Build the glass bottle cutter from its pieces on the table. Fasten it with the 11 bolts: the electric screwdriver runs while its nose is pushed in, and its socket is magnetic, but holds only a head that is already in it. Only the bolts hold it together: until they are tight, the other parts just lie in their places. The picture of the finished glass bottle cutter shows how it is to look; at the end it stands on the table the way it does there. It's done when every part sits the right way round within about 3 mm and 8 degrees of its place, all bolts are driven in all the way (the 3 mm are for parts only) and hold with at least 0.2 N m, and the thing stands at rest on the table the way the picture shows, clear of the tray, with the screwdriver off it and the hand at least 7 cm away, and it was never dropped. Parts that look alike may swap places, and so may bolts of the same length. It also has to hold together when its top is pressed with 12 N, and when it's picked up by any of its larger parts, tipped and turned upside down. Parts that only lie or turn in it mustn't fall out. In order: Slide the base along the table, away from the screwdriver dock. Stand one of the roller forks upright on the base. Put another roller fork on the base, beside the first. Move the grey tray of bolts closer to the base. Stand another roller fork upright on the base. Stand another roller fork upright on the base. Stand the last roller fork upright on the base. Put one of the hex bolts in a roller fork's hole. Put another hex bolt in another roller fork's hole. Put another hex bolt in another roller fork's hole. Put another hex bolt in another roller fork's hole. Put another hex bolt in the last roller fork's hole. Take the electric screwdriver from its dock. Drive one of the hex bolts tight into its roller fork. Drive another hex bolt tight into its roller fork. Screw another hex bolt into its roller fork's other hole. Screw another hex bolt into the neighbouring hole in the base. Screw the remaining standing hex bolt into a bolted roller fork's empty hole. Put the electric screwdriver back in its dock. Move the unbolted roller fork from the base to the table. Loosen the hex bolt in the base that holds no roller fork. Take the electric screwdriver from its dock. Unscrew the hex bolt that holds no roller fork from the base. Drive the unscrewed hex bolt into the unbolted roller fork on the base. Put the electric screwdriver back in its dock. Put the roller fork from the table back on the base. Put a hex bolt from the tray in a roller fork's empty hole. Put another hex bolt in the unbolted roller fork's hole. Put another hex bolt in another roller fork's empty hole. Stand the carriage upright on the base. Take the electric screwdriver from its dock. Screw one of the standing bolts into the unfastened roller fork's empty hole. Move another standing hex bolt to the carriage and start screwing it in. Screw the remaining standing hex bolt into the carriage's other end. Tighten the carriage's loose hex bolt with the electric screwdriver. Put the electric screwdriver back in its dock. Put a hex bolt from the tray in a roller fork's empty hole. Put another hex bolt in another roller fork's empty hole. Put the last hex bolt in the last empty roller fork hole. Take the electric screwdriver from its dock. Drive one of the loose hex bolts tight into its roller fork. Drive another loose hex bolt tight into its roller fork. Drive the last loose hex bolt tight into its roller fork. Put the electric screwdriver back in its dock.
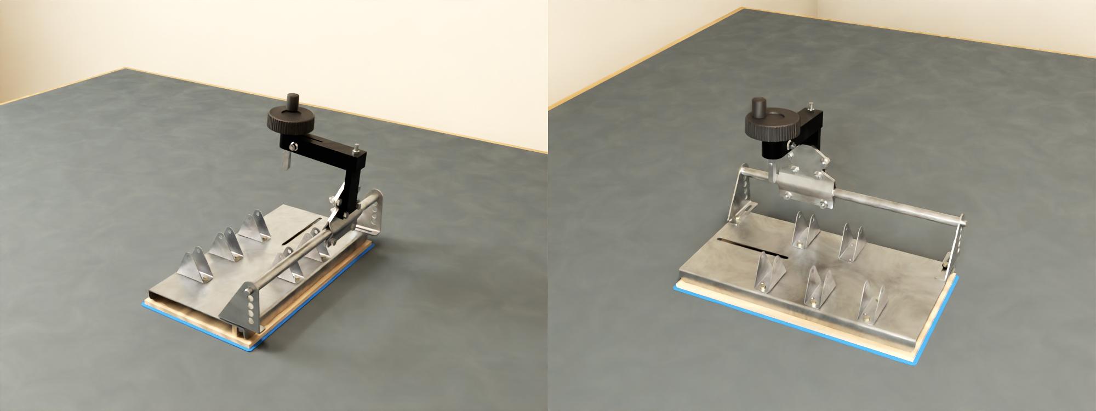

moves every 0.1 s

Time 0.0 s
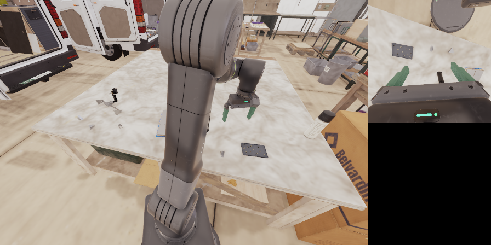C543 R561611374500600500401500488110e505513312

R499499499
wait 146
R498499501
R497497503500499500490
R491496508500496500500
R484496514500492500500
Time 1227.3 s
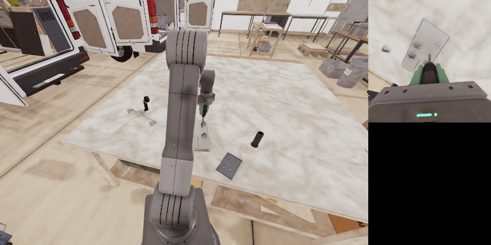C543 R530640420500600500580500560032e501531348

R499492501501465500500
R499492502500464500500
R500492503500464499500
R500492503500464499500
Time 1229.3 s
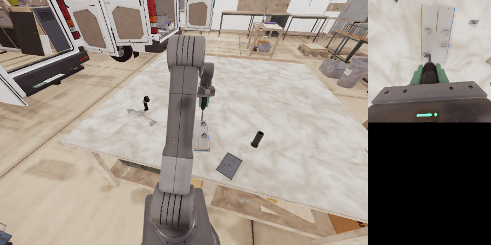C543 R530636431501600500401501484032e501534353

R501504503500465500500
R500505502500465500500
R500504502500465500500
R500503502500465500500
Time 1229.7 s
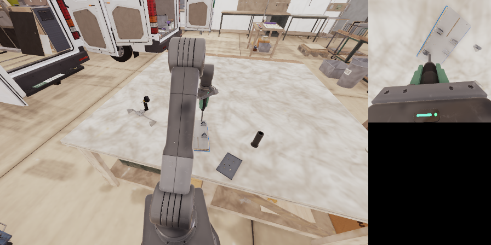C543 R530638432501600500418500442032e502536355

R499503503500465499500
R499504503500465499500
R499504502500465500500
R499504501500468500500
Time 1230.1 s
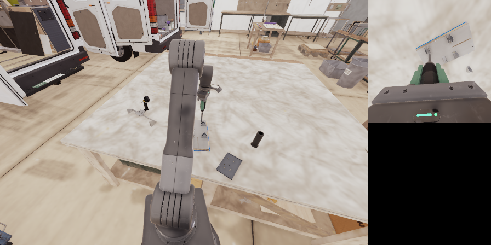C543 R530641434501600500464500407032e502538357

R499504502500473500500
R499504502500480500500
R500504500500489500500
R500503499500495500500
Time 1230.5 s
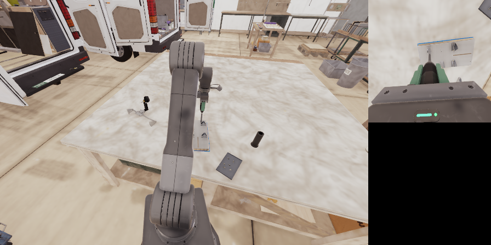C543 R530643435501600500493500400032e502539358

hold
hold
hold
hold
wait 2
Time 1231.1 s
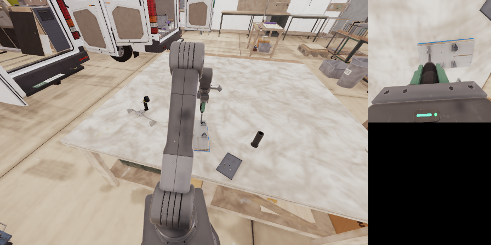C543 R530644435501600499495500400032e502540359

hold
hold
hold
hold
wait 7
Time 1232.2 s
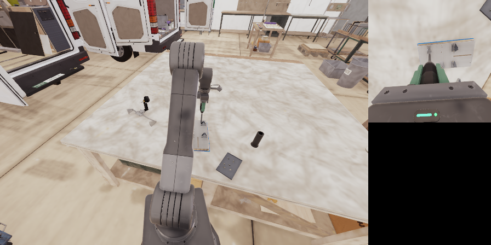C543 R530644435501600499495500400032e502540359

hold
hold
hold
hold
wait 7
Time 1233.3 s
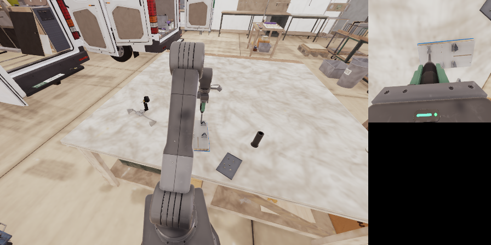C543 R530644435501600499495500400032e502540359

hold
hold
hold
hold
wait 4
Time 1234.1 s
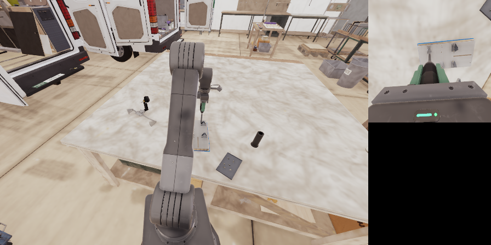C543 R530644435501600499495500400032e502540359

hold
hold
hold
hold
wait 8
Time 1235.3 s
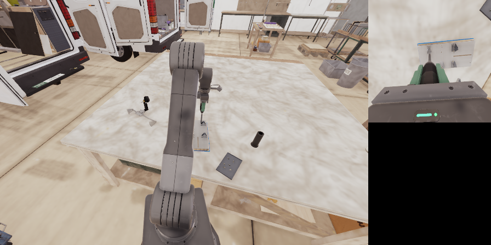C543 R530644435501600499495500400032e502540359

hold
hold
hold
hold
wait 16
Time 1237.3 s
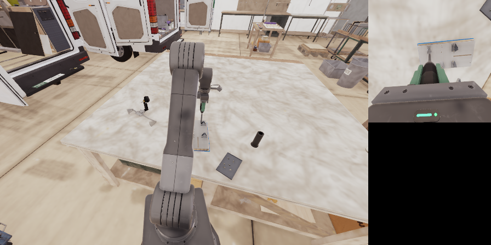C543 R530644435501600499495500400032e502540359

hold
R500501499
R500504499
R500505499
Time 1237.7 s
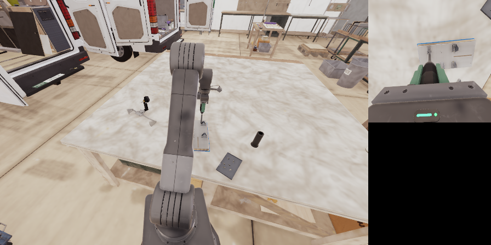C543 R530645435501600499495499400032e502540359

R499505499
R499503499
R499501499
R499500499
hold
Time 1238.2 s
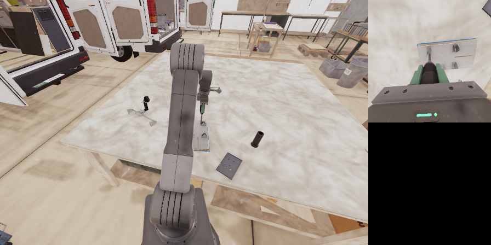C543 R530647435501600500495500400032e502541360

hold
R499500498
R500500498
R501500498
R502500499
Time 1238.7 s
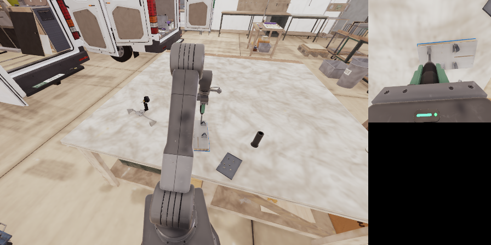C543 R530647435501600500495500400032e502541360

R501500501
hold
R498499501
R497497500
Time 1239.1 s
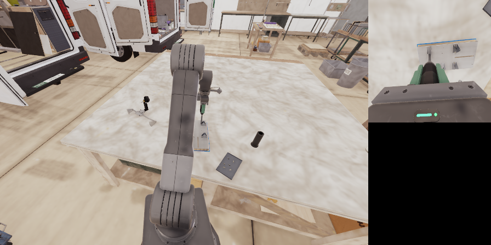C543 R530648435501600499495499400032e502541361

R497497499
R499498498
R500499498
hold
